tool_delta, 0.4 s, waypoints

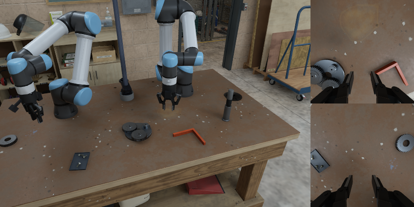R -599 638 917, 1 100 0, -86 1 52, 45. L 67 680 1071, -1 100 -1, 98 1 -18, 40. Camera 825, -1 52 85, 100 1 0

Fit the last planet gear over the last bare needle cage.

R547621568499501458500 L528537494499501500500
